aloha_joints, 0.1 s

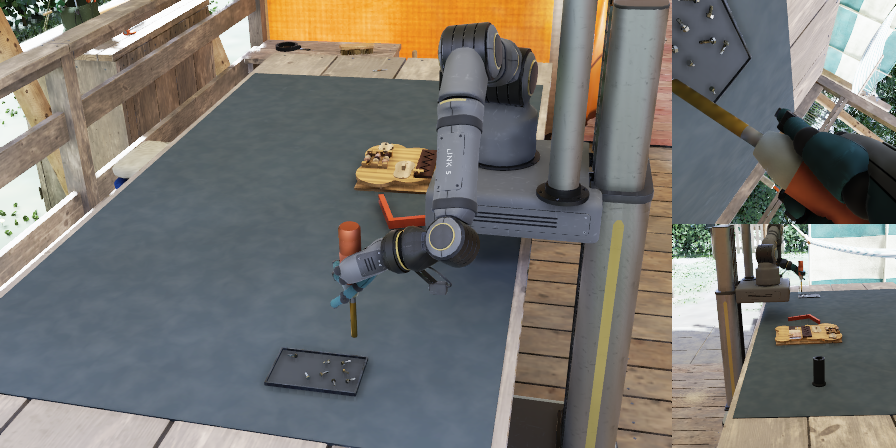R joints -79 58 10 81 -79 83 57, 274 413 157, 61 -71 -36, 72 68 -12, 0, tips 58 79 65, 17 27 69, 4 21 57. Torso joints 589. Base. Camera -47 1532 831, 25 -85 -46, -97 -26 -4
[-1.387, 1.021, 0.174, 1.406, -1.373, 1.449, 0.991, 0.00, 0.058, 0.079, 0.065, 0.017, 0.027, 0.069, 0.004, 0.021, 0.057, 0.589, 0.000, 0.000, 0.000]

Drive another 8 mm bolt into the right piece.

[-1.421, 1.110, 0.165, 1.291, -1.460, 1.374, 0.974, 0.00, 0.054, 0.080, 0.068, 0.017, 0.026, 0.062, 0.005, 0.025, 0.051, 0.590, 0.000, 0.000, 0.000]
